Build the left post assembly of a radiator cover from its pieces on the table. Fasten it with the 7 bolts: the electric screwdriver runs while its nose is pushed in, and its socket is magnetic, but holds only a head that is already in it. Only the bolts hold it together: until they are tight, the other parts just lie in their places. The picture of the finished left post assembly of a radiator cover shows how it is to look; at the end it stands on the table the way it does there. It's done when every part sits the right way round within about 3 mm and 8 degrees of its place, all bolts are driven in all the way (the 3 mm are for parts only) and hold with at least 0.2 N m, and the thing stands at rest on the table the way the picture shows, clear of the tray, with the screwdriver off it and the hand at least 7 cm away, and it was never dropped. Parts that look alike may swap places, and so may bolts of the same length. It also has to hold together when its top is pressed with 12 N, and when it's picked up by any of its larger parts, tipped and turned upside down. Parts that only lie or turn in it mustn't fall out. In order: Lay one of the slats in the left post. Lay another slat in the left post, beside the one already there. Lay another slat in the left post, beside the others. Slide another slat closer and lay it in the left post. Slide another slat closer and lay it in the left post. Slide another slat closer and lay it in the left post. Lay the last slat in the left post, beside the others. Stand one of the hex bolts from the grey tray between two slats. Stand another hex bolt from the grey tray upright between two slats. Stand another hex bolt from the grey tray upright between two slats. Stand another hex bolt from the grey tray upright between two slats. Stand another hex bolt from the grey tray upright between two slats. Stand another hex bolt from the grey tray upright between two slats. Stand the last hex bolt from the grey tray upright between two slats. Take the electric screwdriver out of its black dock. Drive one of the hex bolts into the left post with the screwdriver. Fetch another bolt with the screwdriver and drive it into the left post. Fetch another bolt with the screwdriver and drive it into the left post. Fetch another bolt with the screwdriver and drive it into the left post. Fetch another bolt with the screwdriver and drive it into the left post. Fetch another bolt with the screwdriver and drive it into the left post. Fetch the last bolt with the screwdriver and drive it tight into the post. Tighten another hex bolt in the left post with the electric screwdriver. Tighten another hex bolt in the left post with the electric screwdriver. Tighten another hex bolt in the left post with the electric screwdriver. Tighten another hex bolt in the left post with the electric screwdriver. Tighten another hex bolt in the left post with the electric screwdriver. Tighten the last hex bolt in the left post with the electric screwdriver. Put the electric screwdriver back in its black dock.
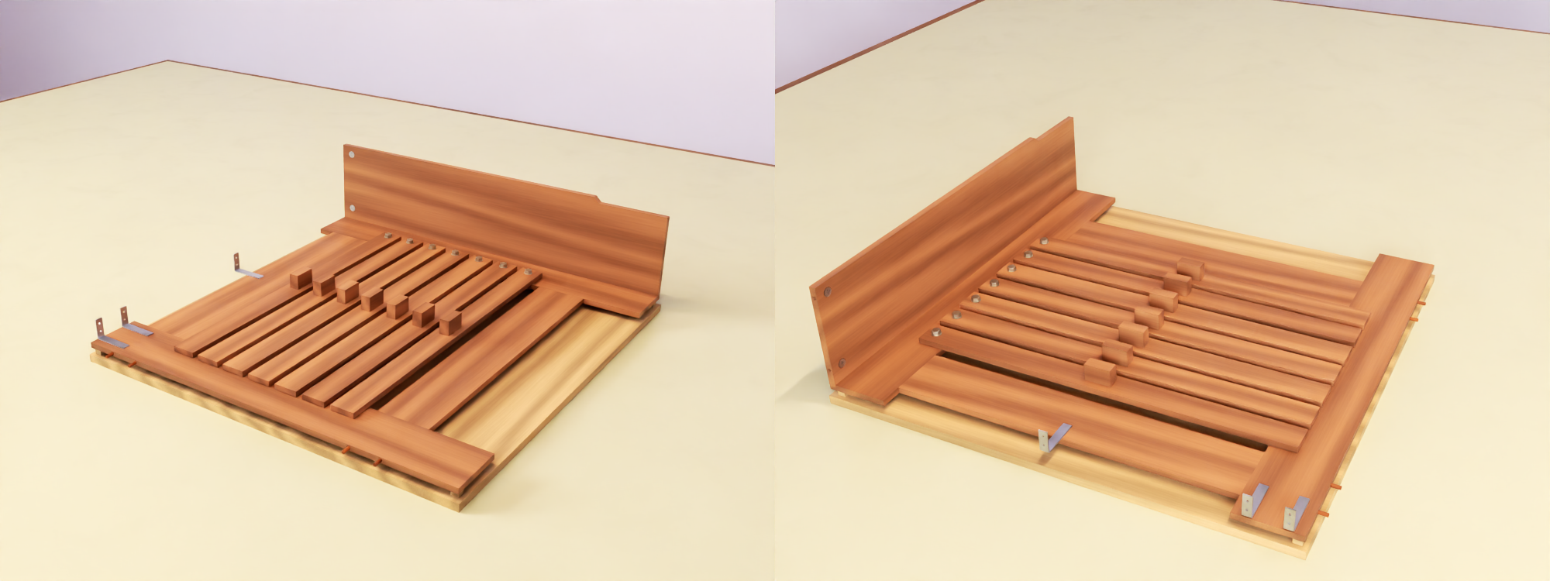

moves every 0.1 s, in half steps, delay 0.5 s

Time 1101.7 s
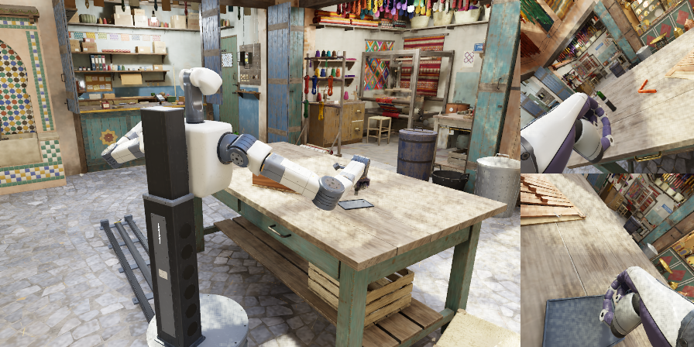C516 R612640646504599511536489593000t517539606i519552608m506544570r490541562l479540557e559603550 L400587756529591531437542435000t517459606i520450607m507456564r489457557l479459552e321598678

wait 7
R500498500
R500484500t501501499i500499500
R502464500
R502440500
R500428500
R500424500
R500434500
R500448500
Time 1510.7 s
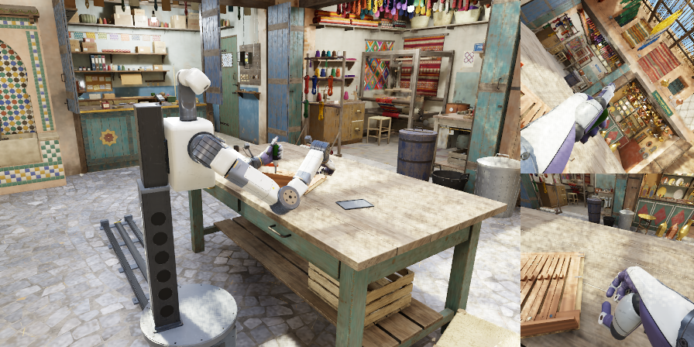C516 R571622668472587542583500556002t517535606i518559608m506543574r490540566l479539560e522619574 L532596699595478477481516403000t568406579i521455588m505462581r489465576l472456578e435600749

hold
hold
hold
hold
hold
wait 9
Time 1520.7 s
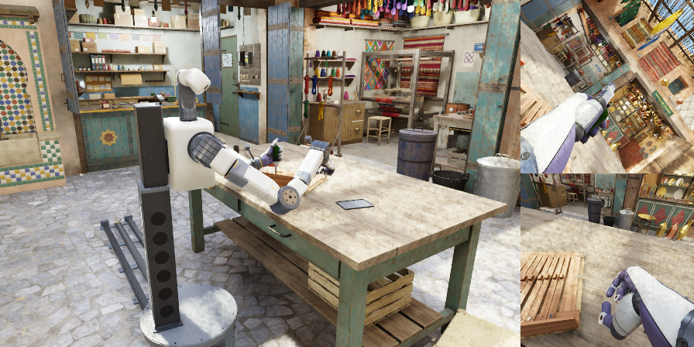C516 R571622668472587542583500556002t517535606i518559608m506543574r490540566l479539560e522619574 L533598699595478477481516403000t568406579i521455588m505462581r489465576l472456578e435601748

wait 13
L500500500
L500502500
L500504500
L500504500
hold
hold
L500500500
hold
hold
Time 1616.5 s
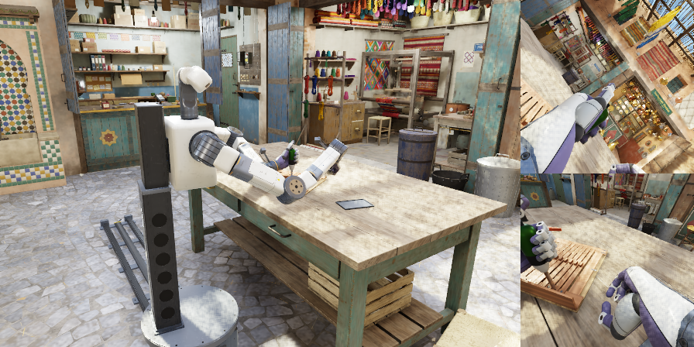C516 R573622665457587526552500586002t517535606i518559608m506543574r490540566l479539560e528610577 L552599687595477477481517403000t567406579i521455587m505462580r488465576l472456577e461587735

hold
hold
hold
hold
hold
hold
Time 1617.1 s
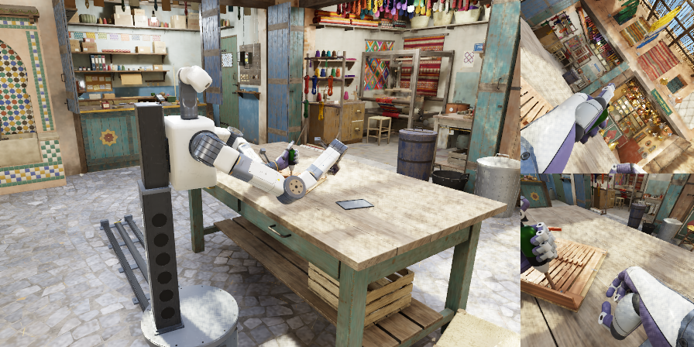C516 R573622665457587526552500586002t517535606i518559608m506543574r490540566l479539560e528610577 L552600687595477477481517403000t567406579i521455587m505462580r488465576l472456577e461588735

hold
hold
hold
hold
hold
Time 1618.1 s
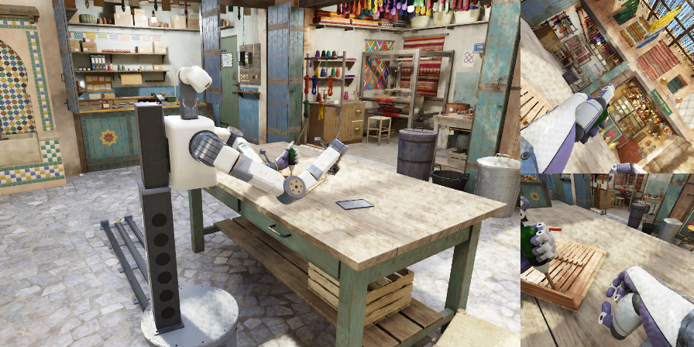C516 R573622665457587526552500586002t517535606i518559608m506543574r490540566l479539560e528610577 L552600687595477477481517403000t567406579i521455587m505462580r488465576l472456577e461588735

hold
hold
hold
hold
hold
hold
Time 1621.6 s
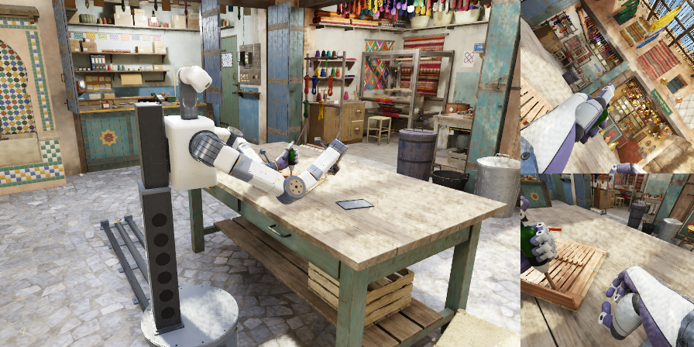C516 R573622665457587526552500586002t517535606i518559608m506543574r490540566l479539560e528610577 L552600687595477477481517403000t567406579i521455587m505462580r488465576l472456577e461588735

hold
hold
hold
hold
hold
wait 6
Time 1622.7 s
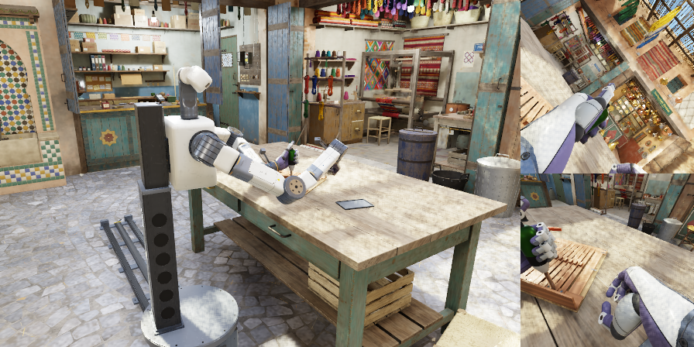C516 R573622665457587526552500586002t517535606i518559608m506543574r490540566l479539560e528610577 L552600687595477477481517403000t567406579i521455587m505462580r488465576l472456577e461588735

hold
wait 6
L502498498
hold
hold
hold
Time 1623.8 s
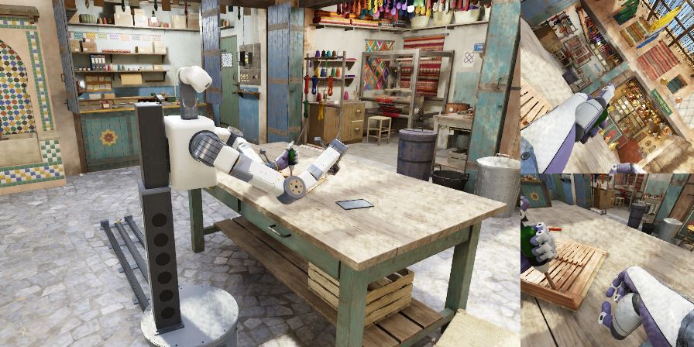C516 R573622665457587526552500586002t517535606i518559608m506543574r490540566l479539560e528610577 L552600687595477477481517403000t567406579i521455587m505462580r488465576l472456577e461588735

hold
hold
hold
hold
hold
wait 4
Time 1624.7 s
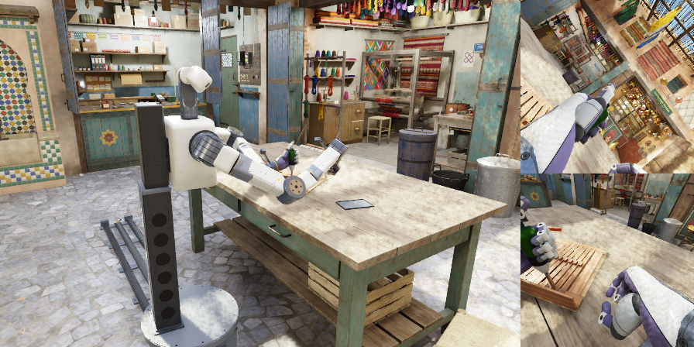C516 R573622665457587526552500586002t517535606i518559608m506543574r490540566l479539560e528610577 L552600687595477477481517403000t567406579i521455587m505462580r488465576l472456577e461588735

hold
hold
hold
hold
hold
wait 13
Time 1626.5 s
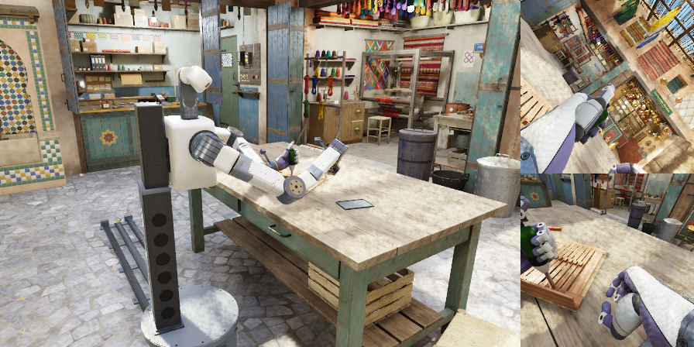C516 R573622665457587526552500586002t517535606i518559608m506543574r490540566l479539560e528610577 L552600687595477477481517403000t567406579i521455587m505462580r488465576l472456577e461588735

hold
hold
hold
hold
hold
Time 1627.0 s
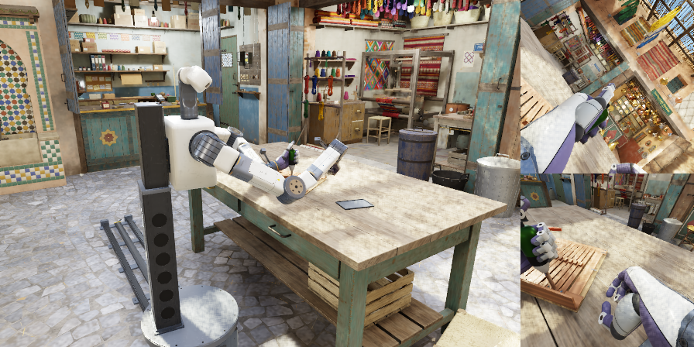C516 R573622665457587526552500586002t517535606i518559608m506543574r490540566l479539560e528610577 L552600687595477477481517403000t567406579i521455587m505462580r488465576l472456577e461588735

hold
hold
hold
hold
hold
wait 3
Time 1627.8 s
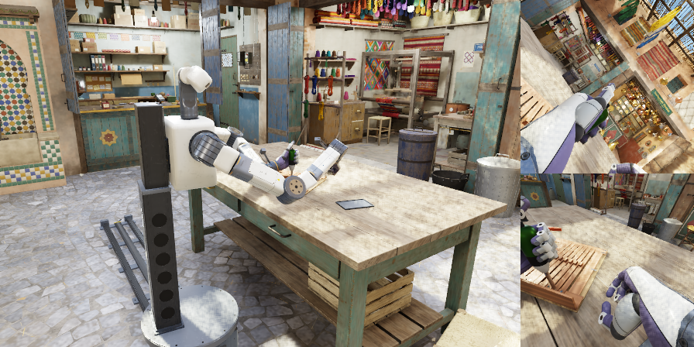C516 R573622665457587526552500586002t517535606i518559608m506543574r490540566l479539560e528610577 L552600687595477477481517403000t567406579i521455587m505462580r488465576l472456577e461588735

hold
hold
hold
hold
hold
hold
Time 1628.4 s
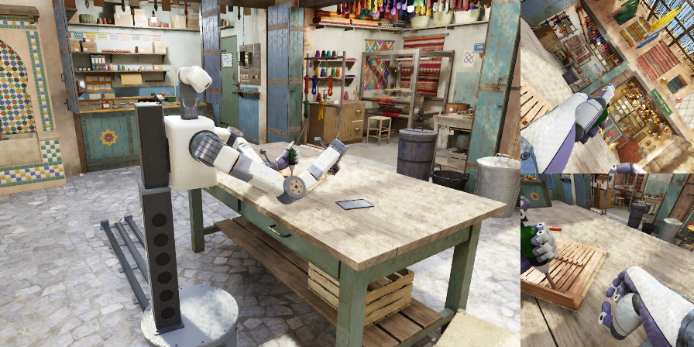C516 R573622665457587526552500586002t517535606i518559608m506543574r490540566l479539560e528610577 L552600687595477477481517403000t567406579i521455587m505462580r488465576l472456577e461588735

hold
hold
hold
hold
hold
hold
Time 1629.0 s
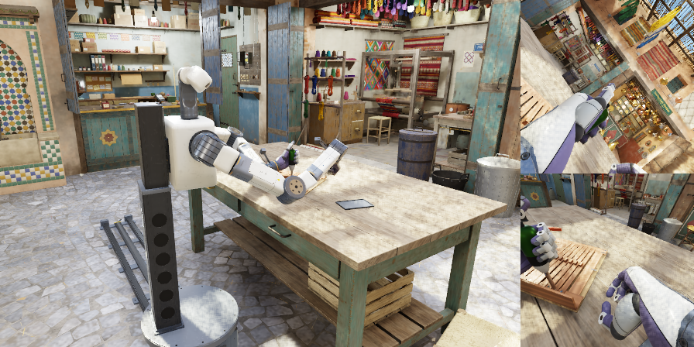C516 R573622665457587526552500586002t517535606i518559608m506543574r490540566l479539560e528610577 L552600687595477477481517403000t567406579i521455587m505462580r488465576l472456577e461588735

hold
hold
hold
hold
hold
hold
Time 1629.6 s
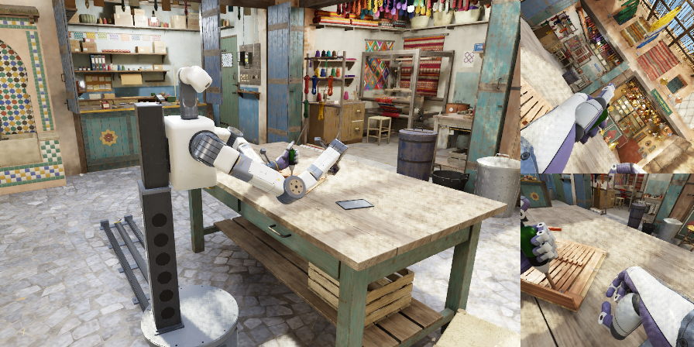C516 R573622665457587526552500586002t517535606i518559608m506543574r490540566l479539560e528610577 L552600687595477477481517403000t567406579i521455587m505462580r488465576l472456577e461588735

hold
hold
hold
hold
hold
hold
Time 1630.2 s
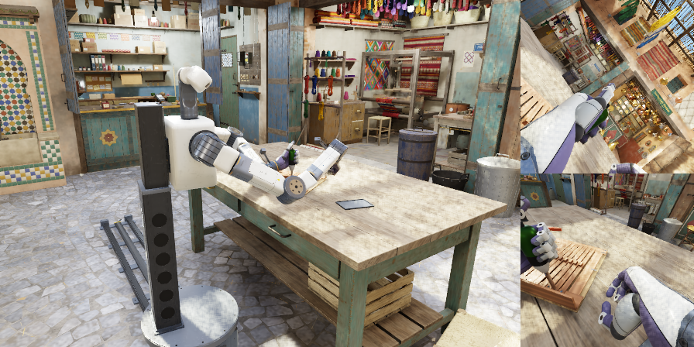C516 R573622665457587526552500586002t517535606i518559608m506543574r490540566l479539560e528610577 L552600687595477477481517403000t567406579i521455587m505462580r488465576l472456577e461588735

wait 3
L500500500
L500504500
L500506498r500500496
L500506498
L500508500
hold
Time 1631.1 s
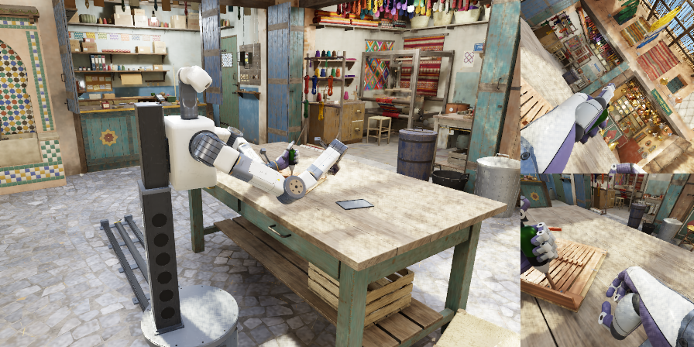C516 R573622665457587526552500586002t517535606i518559608m506543574r490540566l479539560e528610577 L552600687595477477481517403000t567406579i521455587m505462580r488465576l472456577e461588735

L500510500
hold
hold
hold
hold
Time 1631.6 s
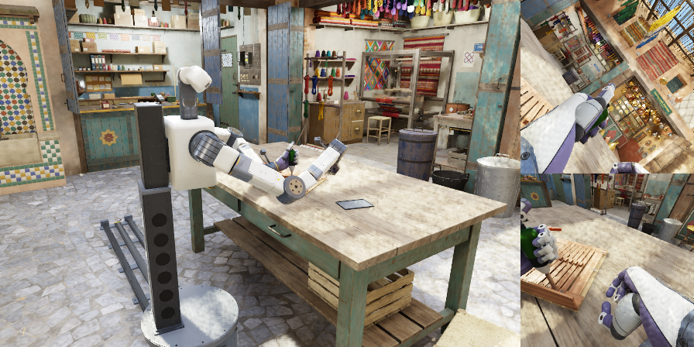C516 R573622665457587526552500586002t517535606i518559608m506543574r490540566l479539560e528610577 L552601687595477477481517403000t567406579i521455587m505462580r489465576l472456577e461588735

hold
hold
hold
hold
hold
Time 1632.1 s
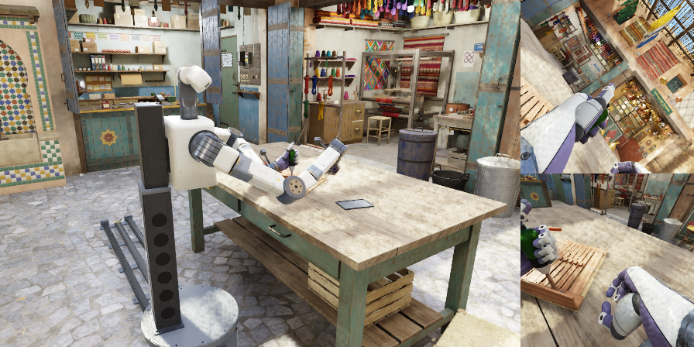C516 R573622665457587526552500586002t517535606i518559608m506543574r490540566l479539560e528610577 L552601687595478477481517403000t567406579i521455587m505462580r489465576l472456577e461588734

L498508500
hold
hold
hold
hold
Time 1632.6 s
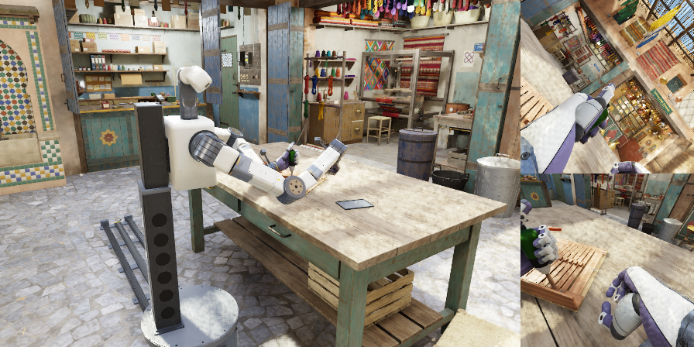C516 R573622665457587526552500586002t517535606i518559608m506543574r490540566l479539560e528610577 L552601687595478477481517403000t567406579i521455587m505462580r489466576l472456577e461588734

hold
L500508502
hold
hold
hold
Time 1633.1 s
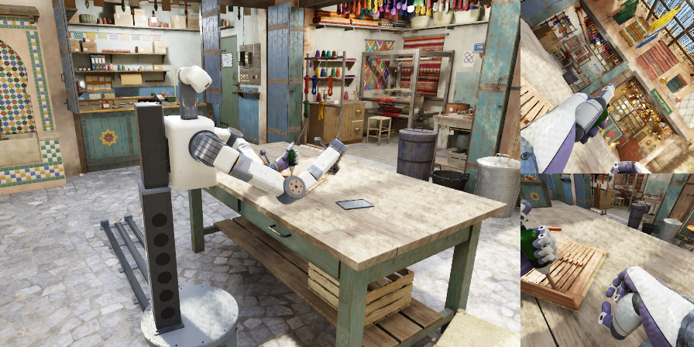C516 R573622665457587526552500586002t517535606i518559608m506543574r490540566l479539560e528610577 L552601687595478477481518403000t567406579i521455587m505462580r489465576l472456577e461589734

hold
L498508500
hold
hold
Lr500500495
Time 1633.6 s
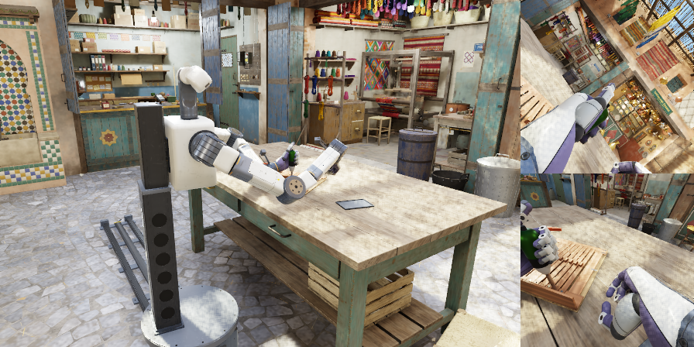C516 R573622665457587526552500586002t517535606i518559608m506543574r490540566l479539560e528610577 L552601687595478477481517403000t567406579i521455587m505462580r489466576l472456577e461589734

hold
L500508500
hold
hold
hold
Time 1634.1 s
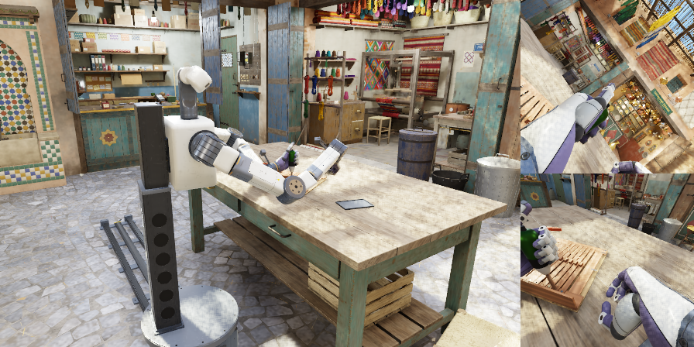C516 R573622665457587526552500586002t517535606i518559608m506543574r490540566l479539560e528610577 L552602687595477477481517403000t567406579i521455587m505462580r489465576l472456577e461589734

hold
hold
hold
hold
hold
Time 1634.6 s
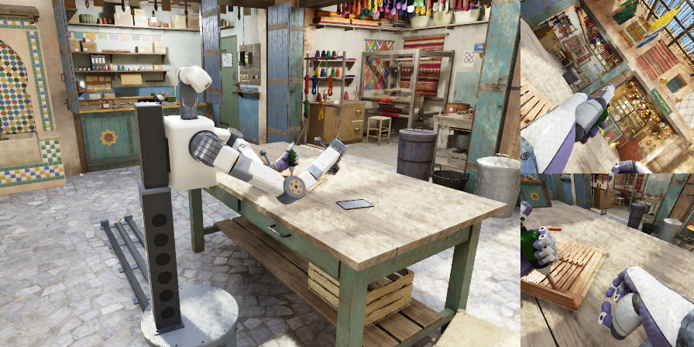C516 R573622665457587526552500586002t517535606i518559608m506543574r490540566l479539560e528610577 L552602687595478477481517403000t568406579i521455587m505462580r489466575l472456577e461589734

hold
hold
L500504502
L500498502
L500492502
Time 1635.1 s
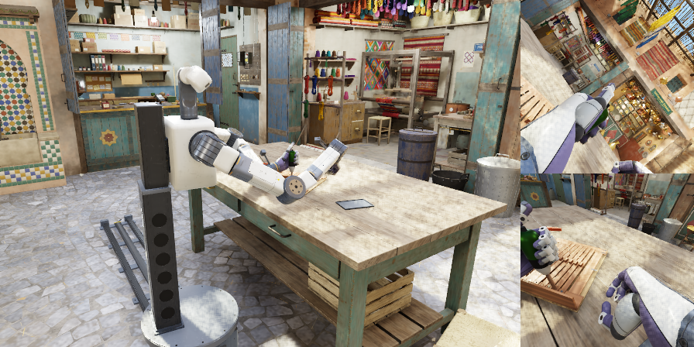C516 R573622665457587526552500586002t517535606i518559608m506543574r490540566l479539560e528610577 L552602687595478477481517403000t568406579i521455587m505462580r489466575l472456577e461589734

L498488500e502490502
L498482500i500501496
L498474498
L500480500l500501498
L500488500
